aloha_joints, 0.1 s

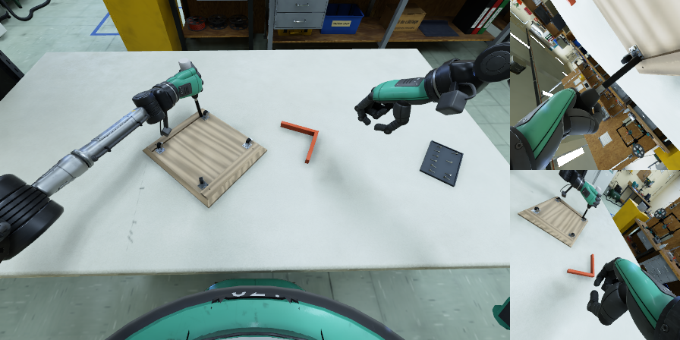R joints 23 60 -13 112 77 -72 -18, 469 -269 194, -1 0 -100, 71 71 -1, 2, tips 17 35 106, 18 59 108, 7 44 74, -10 40 66, -21 39 60. L joints 48 32 -50 64 -20 1 -20, 744 214 150, 96 26 -10, -25 96 11, 0, tips 35 -63 103, 20 -37 69, 6 -36 69, -9 -32 64, -22 -30 61. Torso joints 281. Base. Head 0 52. Camera 111 0 562, 54 0 -84, 0 -100 0
[0.833, 0.561, -0.880, 1.124, -0.357, 0.018, -0.355, 0.00, 0.035, -0.063, 0.103, 0.020, -0.037, 0.069, 0.006, -0.036, 0.069, -0.009, -0.032, 0.064, -0.022, -0.030, 0.061, 0.406, 1.040, -0.218, 1.951, 1.345, -1.263, -0.323, 0.02, 0.017, 0.035, 0.106, 0.018, 0.059, 0.108, 0.007, 0.044, 0.074, -0.010, 0.040, 0.066, -0.021, 0.039, 0.060, 0.281, 0.000, 0.000, 0.000, 0.001, 0.908]

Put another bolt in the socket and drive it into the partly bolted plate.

[0.835, 0.564, -0.886, 1.126, -0.355, 0.015, -0.352, 0.00, 0.035, -0.066, 0.102, 0.020, -0.046, 0.056, 0.006, -0.043, 0.057, -0.011, -0.042, 0.055, -0.021, -0.039, 0.048, 0.406, 1.040, -0.219, 1.950, 1.345, -1.263, -0.323, 0.02, 0.017, 0.035, 0.106, 0.018, 0.059, 0.108, 0.007, 0.044, 0.074, -0.010, 0.041, 0.065, -0.021, 0.039, 0.060, 0.281, 0.000, 0.000, 0.000, 0.003, 0.908]
